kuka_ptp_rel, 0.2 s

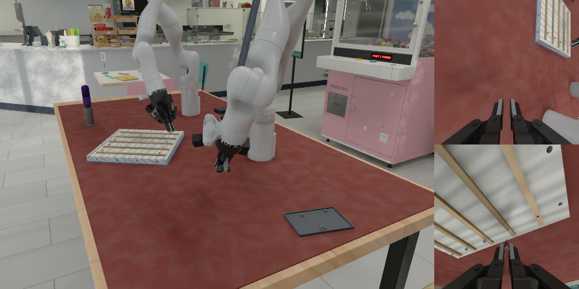R joints 34 36 -8 114 -44 30 -67, 314 53 79, -18 40 -90, -91 -42 -1, 6. L joints -67 43 -25 104 -4 63 73, 326 506 97, -6 -56 -83, -41 -74 54, 11. Camera 730 1251 489, -44 -82 -36, -88 47 0

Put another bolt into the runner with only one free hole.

R: PTP_REL {A1 -0.10, A2 0.71, A3 -0.17, A4 0.26, A5 -0.13, A6 -0.73, A7 0.61}
R: GRIP(0.1)
L: PTP_REL {A1 0.72, A2 -1.37, A3 5.14, A4 -0.59, A5 0.50, A6 0.29, A7 -7.72}
